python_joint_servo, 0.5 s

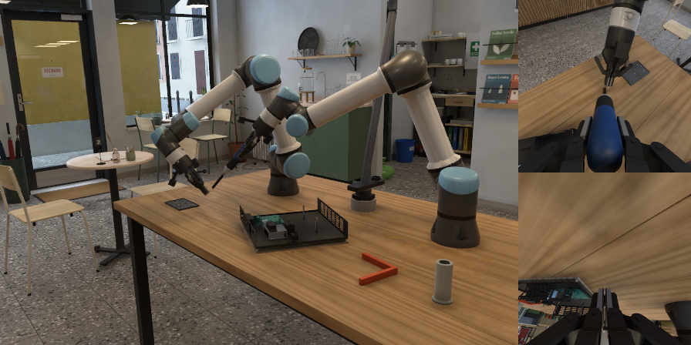R joints -22 17 106 88 74 12, 514 -387 110, -40 47 -79, -66 -74 -11, 2. L joints 53 23 94 157 92 15, 411 -251 263, 43 -50 -76, -64 -76 14, 32. Camera 1423 1109 567, -61 -76 -22, -78 63 -3
right.servo_j([-0.387, 0.302, 1.842, 1.541, 1.283, 0.214])
right.gripper.move(0.002)
left.servo_j([0.925, 0.398, 1.638, 2.745, 1.613, 0.259])
left.gripper.move(0.032)

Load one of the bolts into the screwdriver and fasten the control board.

right.servo_j([-0.373, 0.323, 1.815, 1.487, 1.253, 0.388])
right.gripper.move(0.000)
left.servo_j([0.925, 0.396, 1.640, 2.750, 1.613, 0.259])
left.gripper.move(0.000)
